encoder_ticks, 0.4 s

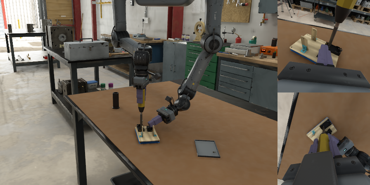R joints -9 5 -49 96 41 -85 98, 264 -27 182, 0 0 -100, -100 -2 0, 32. L joints -6 8 -67 38 32 35 -153, 244 19 51, 71 -61 -35, -65 -76 0, 0. Torso joints 705. Base. Camera 1417 395 594, -89 -34 -29, -36 93 1
1946,2108,1487,3137,2514,1085,3164,32,1981,2137,1286,2480,2407,2447,309,0,705,0,0,2048

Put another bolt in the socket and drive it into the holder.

1941,2103,1497,3129,2509,1096,3160,0,1985,2118,1296,2443,2406,2468,307,0,705,0,0,2048
